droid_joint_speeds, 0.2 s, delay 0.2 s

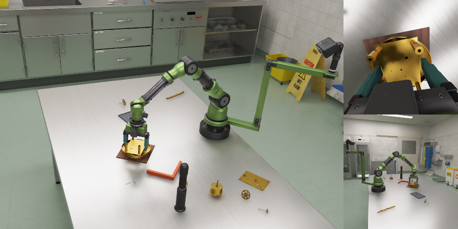R joints 37 40 -4 89 -13 59 -66, 369 -307 42, 0 -1 -100, 15 -99 1, 94. Camera 1715 333 1079, -82 -28 -50, -36 93 7

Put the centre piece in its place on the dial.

[-0.01, -0.14, -0.01, -0.04, -0.07, 0.22, -0.06, 0.00]
